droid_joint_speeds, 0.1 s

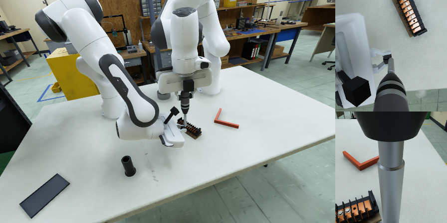R joints -17 31 36 132 90 52 23, 508 -57 881, 0 95 -31, 100 0 0, 3. L joints -82 -22 119 109 22 61 23, 507 -45 1048, 1 0 -100, 9 100 0, 35. Camera 993 -254 1360, -78 21 -59, 31 95 -7

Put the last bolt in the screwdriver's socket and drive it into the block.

[0.00, 0.00, 0.00, 0.00, 0.00, 0.00, 0.00, 1.00, 0.00, 0.00, 0.00, 0.00, 0.00, 0.00, 0.00, 1.00]
